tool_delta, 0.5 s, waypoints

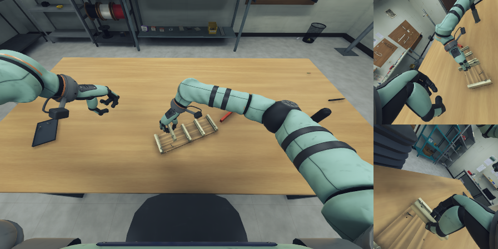R -73 488 298, 0 100 0, -91 0 -42, 8, tips 14 27 104, 18 49 105, 4 47 105. L -249 327 276, 1 100 0, -58 0 -81, 4, tips 14 -27 91, 15 -51 92, 5 -36 62. Base. Head 0 48. Camera 578, 0 83 55, 100 0 0

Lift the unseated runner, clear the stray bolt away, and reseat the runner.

R500500500500500501492t500510497i500493498m500497499 L500500500500500500499t500500500i499500500m500500501 B500500500
